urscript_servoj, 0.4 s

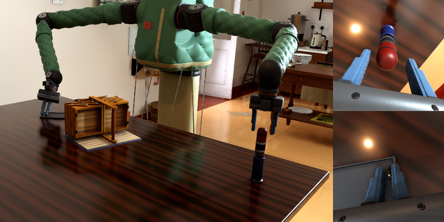R joints 77 57 -116 112 -154 34 48, 721 -258 24, 54 28 -79, 64 -75 17, 12. L joints 66 82 -76 70 91 -79 2, 651 925 202, 0 0 -100, -26 97 0, 59. Torso joints 755. Camera 1955 1449 631, -78 -57 -27, -60 80 5
servoj([1.3508, 1.0005, -2.0314, 1.9602, -2.6811, 0.5847, 0.8395]) # right
rq_move(227) # right
servoj([1.1479, 1.4383, -1.3266, 1.2167, 1.5811, -1.3770, 0.0337]) # left
rq_move(118) # left
set_torso([0.755])

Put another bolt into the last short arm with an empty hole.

servoj([1.3383, 0.9969, -2.0252, 1.9534, -2.6908, 0.5830, 0.8438]) # right
